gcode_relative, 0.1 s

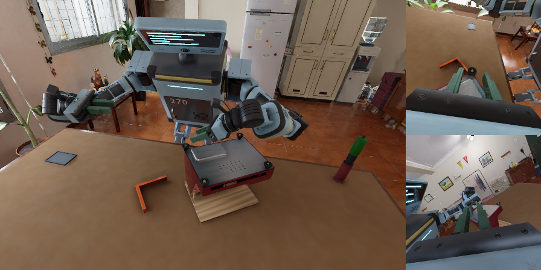R 549 -141 372, 2 99 10, 94 2 -34, 18. L 479 130 261, -9 -82 -57, -99 13 -3, 44. Base. Camera 1050 252 649, -82 -15 -55, -20 98 3

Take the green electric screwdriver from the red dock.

T2 G91 G1 X0.0 Y2.3 Z11.0
